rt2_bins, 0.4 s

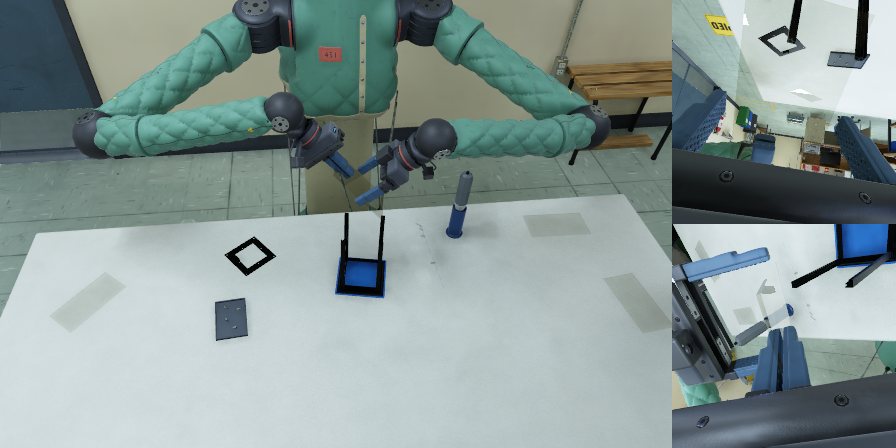R 598 -39 321, 11 66 -75, -13 -73 -67, 2. L 616 -5 294, -12 -73 -67, 99 -17 1, 102. Base. Camera 1534 -140 1114, -69 5 -72, 8 100 -1

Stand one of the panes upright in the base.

0 128 128 128 128 128 128 254 130 140 139 128 128 128 17 128 128 128
